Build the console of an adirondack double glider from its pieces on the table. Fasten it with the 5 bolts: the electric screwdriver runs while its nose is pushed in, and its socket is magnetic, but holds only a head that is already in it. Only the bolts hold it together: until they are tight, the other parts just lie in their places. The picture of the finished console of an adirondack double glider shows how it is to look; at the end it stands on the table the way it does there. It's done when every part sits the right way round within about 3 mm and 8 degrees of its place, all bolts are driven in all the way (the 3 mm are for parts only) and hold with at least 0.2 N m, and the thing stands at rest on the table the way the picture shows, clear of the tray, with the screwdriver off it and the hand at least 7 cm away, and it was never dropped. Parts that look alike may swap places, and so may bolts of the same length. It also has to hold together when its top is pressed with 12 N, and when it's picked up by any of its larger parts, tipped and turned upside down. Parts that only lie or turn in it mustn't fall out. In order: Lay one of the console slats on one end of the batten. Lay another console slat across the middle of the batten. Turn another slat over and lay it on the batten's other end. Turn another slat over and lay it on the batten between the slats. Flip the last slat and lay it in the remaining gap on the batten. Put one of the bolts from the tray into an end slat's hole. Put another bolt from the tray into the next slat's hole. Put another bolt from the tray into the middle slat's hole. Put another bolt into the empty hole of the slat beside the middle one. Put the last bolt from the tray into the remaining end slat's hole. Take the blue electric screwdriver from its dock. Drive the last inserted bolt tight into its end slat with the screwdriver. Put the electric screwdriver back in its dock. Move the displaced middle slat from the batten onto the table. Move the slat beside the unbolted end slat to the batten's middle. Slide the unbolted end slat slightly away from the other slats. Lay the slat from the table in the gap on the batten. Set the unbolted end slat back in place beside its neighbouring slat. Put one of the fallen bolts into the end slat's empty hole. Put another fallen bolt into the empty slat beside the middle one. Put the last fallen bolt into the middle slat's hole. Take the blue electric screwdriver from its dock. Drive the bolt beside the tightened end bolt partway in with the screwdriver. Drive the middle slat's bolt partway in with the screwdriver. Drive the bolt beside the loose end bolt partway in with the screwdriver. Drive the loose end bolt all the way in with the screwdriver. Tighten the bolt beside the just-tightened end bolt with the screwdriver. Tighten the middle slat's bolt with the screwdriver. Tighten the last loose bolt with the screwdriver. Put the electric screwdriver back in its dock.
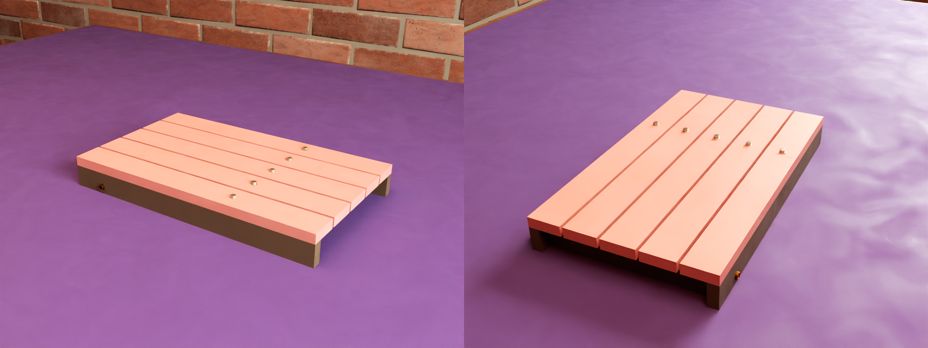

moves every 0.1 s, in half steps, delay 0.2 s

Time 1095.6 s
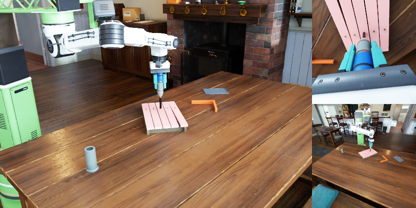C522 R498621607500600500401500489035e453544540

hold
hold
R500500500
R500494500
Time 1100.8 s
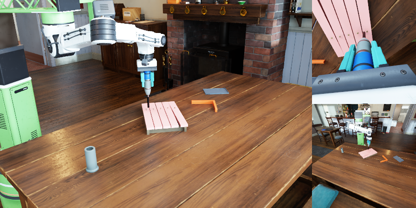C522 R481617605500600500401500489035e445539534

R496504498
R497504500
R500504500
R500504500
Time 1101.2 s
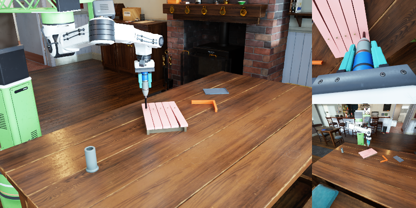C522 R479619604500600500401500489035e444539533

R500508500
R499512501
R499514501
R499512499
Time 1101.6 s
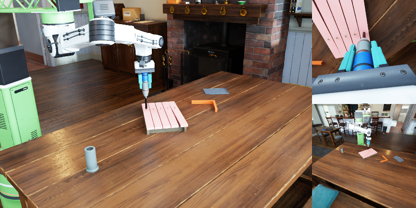C522 R479619604500600500401500489035e444540533

R499510499
hold
hold
hold
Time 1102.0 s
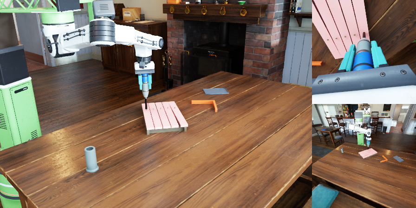C522 R479620604500600500401500489035e445540533

hold
hold
hold
hold
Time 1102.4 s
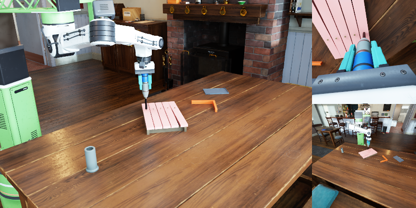C522 R479620604500600500401500489035e445540533

hold
hold
hold
hold
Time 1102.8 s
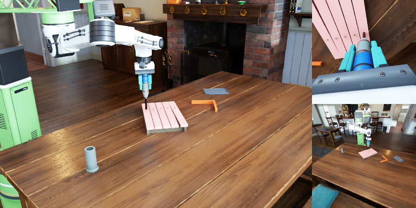C522 R479621604500600500401500489035e445540533

hold
hold
hold
hold
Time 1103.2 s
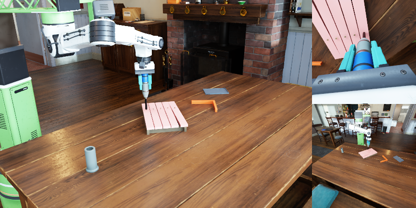C522 R479621604500600500401500489035e445540533

hold
hold
hold
hold
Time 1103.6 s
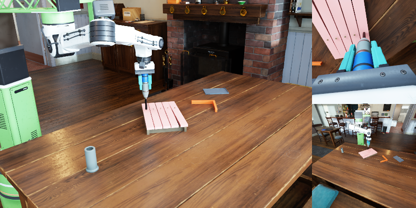C522 R479621604500600500401500489035e445540533

hold
hold
hold
hold
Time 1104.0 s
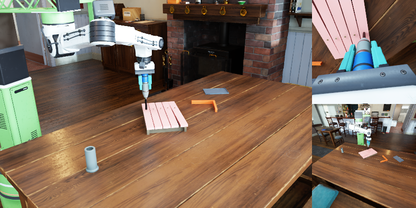C522 R479621604500600500401500489035e445540533

hold
hold
hold
hold
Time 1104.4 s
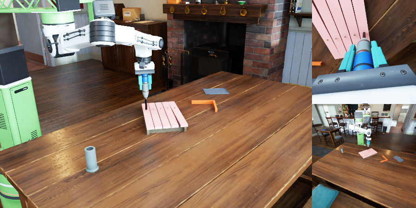C522 R479621604500600500401500489035e445540533

hold
hold
hold
hold
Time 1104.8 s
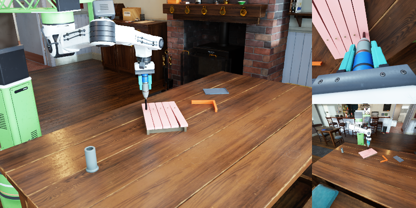C522 R479621604500600500401500489035e445540533

hold
hold
hold
hold
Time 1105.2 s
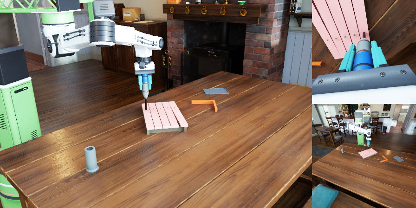C522 R479621604500600500401500489035e445541533

hold
hold
hold
hold
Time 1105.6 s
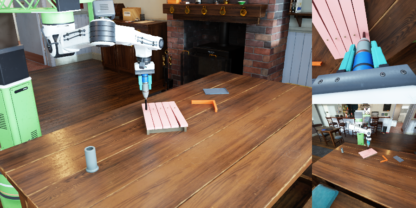C522 R479621604500600500401500489035e445541533

hold
hold
hold
hold
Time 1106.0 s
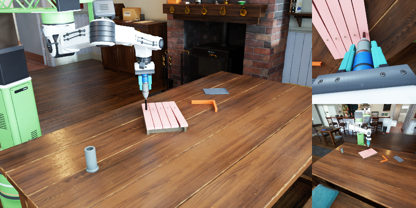C522 R479621604500600500401500489035e445541533

hold
hold
hold
hold
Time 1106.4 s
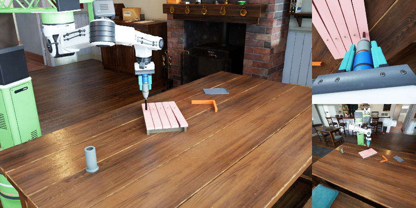C522 R479621604500600500401500489035e445541533

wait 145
R499506499
R499508499
R499508499
hold
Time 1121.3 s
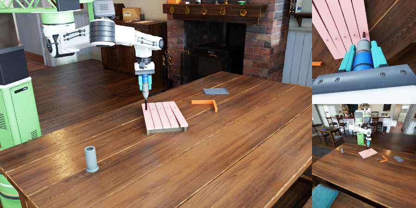C522 R479621604500600500401500489035e445541533

R497506500
hold
hold
R499506499
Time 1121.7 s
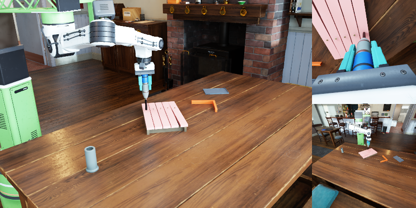C522 R479622604500600500401500489035e445541533

hold
hold
R499506501
hold
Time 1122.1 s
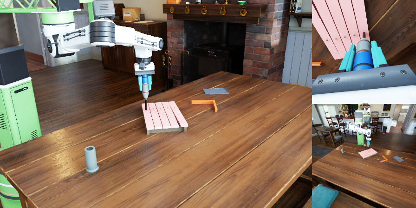C522 R479622604500600500401500488035e445541533

R500506500
hold
R499506499
hold
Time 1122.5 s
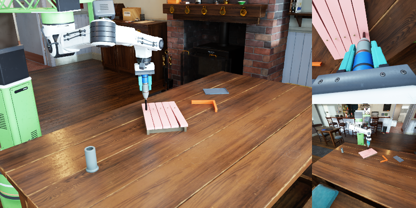C522 R479622604500600500401500488035e445541533

hold
hold
R499506499
hold
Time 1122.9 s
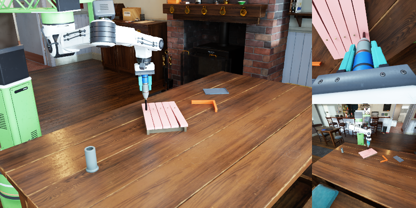C522 R479622604500600500401500488035e445541533

R499508499
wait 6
R497508500
hold
hold
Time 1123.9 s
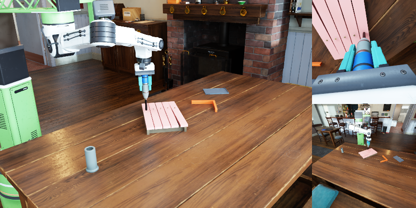C522 R479622604500600500401500488035e445541533

hold
hold
hold
hold
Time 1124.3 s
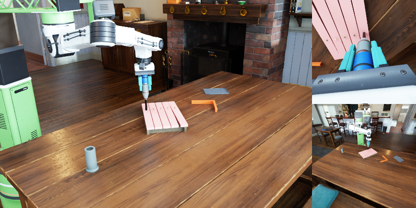C522 R479622604501600500401501488035e445541533

hold
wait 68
R499506499
R499500499
R499494499
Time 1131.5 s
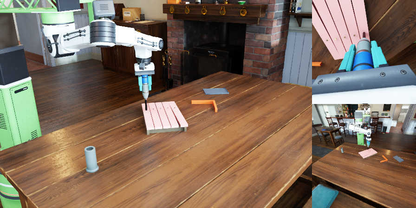C522 R479622604501600500401501488035e445541533

R499486499
R503482500
R511480503
R521484503
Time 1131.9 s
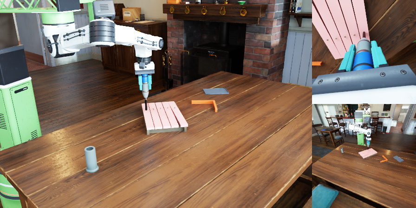C522 R479621604500600500401500489035e444541532

R530490503
R532496503
R531500504
R524500503
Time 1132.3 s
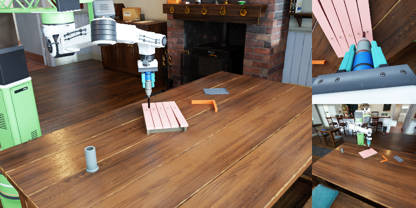C522 R484618605500600500401500489035e446540534

R513502502
R506504503
R501504501
R500504500e501512499
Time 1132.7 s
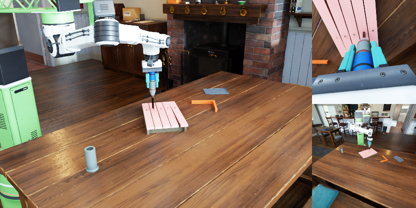C522 R488619605500600500401500489035e448541536

R500504500
R500506500
R499510499
R499512499
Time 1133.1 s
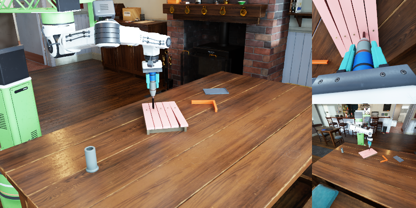C522 R488620606500600500401500489035e449542536

R499514499
R499514499
hold
hold
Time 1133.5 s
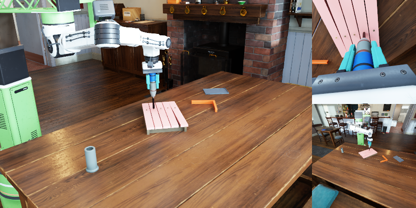C522 R489620606501600500401501489035e449543536

hold
R497514500
hold
hold
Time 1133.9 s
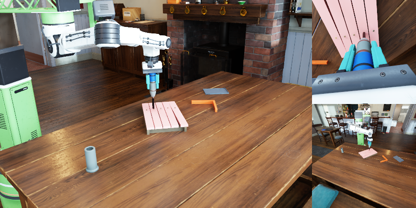C522 R488620606500600500401500488035e449543536

hold
hold
hold
hold
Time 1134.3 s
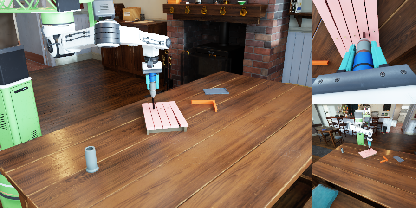C522 R488621605500600499401500489035e449543536

hold
hold
hold
hold
